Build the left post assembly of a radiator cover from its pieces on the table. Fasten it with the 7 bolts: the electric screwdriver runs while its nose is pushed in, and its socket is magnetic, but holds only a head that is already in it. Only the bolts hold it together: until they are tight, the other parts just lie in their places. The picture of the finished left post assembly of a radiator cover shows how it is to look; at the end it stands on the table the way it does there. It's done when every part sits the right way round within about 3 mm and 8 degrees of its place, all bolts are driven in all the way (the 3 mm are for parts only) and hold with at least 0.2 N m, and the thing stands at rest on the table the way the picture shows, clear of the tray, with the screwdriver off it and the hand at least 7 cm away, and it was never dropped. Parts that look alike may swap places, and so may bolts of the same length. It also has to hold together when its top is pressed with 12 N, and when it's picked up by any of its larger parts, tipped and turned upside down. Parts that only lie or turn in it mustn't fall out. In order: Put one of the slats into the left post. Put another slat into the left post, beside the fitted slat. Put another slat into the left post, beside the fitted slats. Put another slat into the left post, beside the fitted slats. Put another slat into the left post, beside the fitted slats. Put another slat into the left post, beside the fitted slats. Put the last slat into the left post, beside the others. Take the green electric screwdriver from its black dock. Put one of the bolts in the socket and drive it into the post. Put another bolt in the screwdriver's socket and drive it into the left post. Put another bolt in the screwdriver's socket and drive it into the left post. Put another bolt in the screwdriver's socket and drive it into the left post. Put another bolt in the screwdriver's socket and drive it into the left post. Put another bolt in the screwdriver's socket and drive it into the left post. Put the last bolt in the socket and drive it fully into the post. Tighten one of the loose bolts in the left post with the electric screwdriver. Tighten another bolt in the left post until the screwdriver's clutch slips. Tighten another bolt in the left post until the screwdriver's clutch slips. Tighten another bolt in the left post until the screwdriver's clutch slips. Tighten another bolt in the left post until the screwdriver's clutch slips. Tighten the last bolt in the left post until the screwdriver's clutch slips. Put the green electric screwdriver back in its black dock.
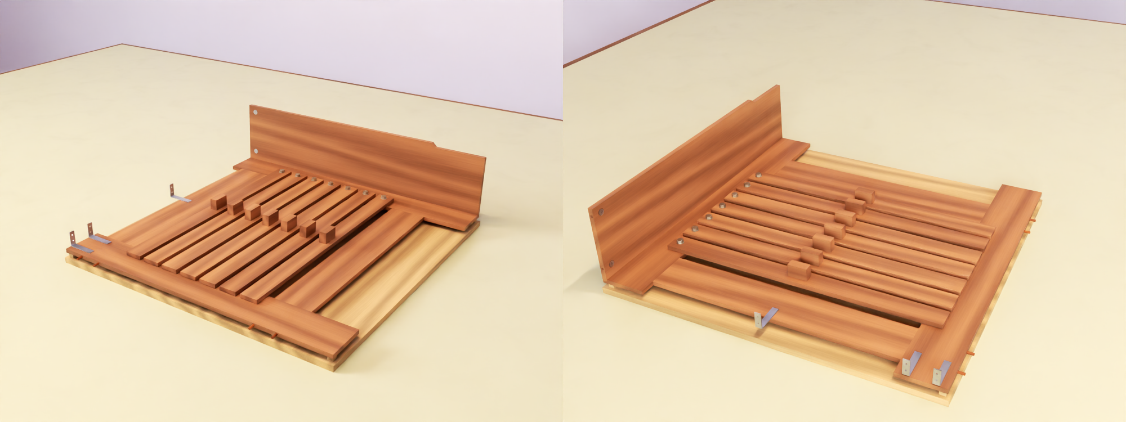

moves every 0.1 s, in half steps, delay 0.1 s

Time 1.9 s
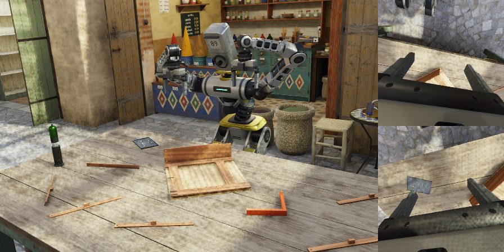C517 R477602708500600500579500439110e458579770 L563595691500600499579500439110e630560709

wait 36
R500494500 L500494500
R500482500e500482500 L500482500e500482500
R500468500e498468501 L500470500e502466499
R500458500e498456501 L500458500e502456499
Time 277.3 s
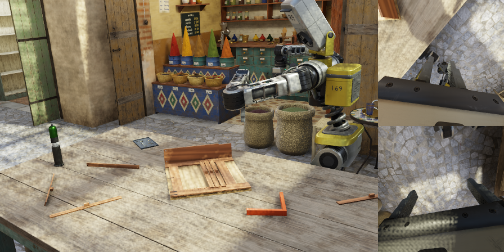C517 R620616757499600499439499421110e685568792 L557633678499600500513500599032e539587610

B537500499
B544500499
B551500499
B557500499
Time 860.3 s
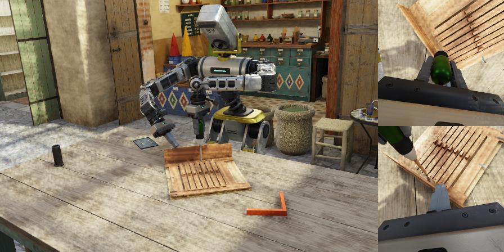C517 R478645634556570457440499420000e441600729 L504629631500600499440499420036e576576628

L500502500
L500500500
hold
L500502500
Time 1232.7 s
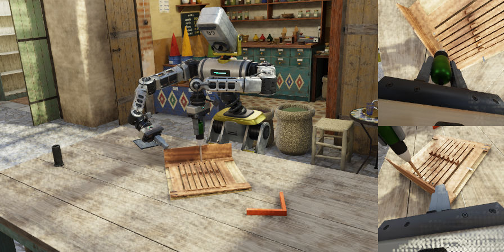C517 R467645632567552448439500421000e439593728 L504630631499600499440499420035e576579628

L500512500
hold
hold
hold
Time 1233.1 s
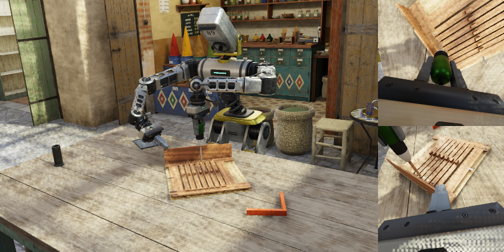C517 R467645632567552448439500421000e439593728 L504630631499600499440499420035e576579628

L499514498
hold
hold
L502514499
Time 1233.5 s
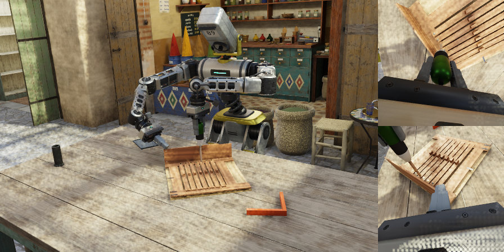C517 R467645632567552448439500421000e439593728 L504630631500600499440499420035e576579628

hold
hold
L500516500
hold
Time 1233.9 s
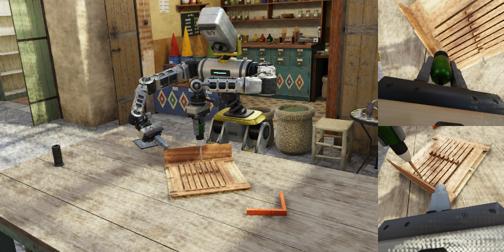C517 R467645632567552448439500421000e439593728 L504630631499600499440499420035e576579628

hold
hold
hold
hold
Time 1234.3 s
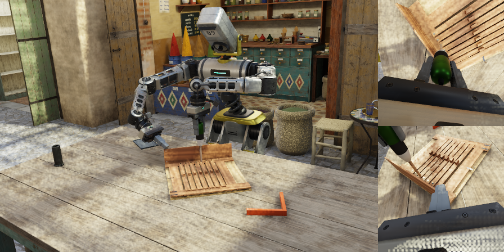C517 R467645632567552448439500421000e439593728 L504630631499600499440499420035e576579628

hold
hold
L500514500
L499504498
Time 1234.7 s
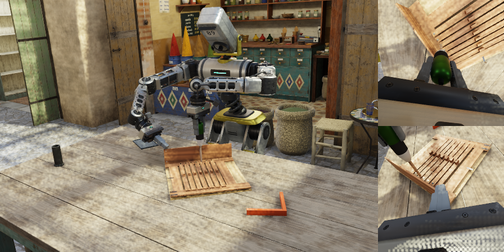C517 R467645632567552448439500421000e439593728 L504630631499600499440499420035e576579628

L499494498
L500488500
L501486502
L501482502
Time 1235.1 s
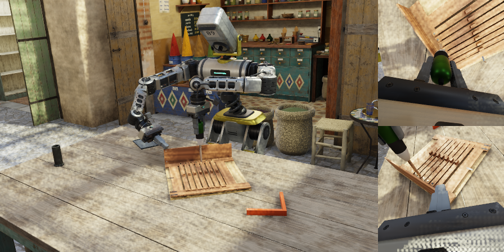C517 R467645632568552448439500421000e439593728 L504629631499600499440499420035e576579628

L503486501
L510494501
L517496501
L523500502
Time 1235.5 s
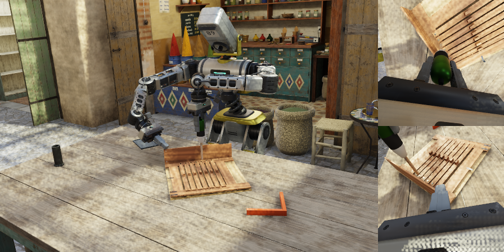C517 R467645632568552448439500421000e439593728 L506626632499600499440499420035e578578628

L523502502
L516504502
L507504500
L502504499
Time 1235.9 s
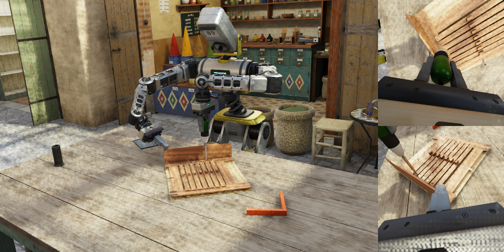C517 R467645632567552448439500421000e439593728 L509627632499600499440499420035e581578627

L502504499
L502504499
L500506500
L500508500
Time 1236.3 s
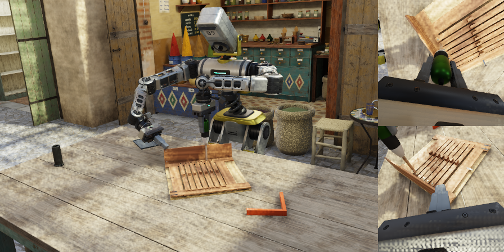C517 R467645632567552448439500421000e439593728 L510628632499600499440499420035e582579627

L498510501
L498510501
L499510498
L499510498
